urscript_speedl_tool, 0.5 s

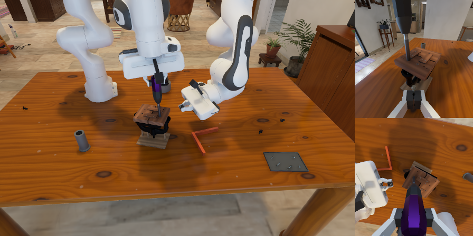R -71 356 642, 5 100 5, -96 6 -26, 32. L 29 516 708, -91 21 -37, -38 0 93, 2. Camera 669, 1 63 78, 100 -1 0

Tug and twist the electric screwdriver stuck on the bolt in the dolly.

speedl(in_tool([0.000, 0.000, 0.000, 0.00, 0.00, 0.00]), a=5) # right
rq_move(186) # right
speedl(in_tool([0.000, 0.000, 0.000, 0.00, 0.00, 0.00]), a=5) # left
rq_move(255) # left
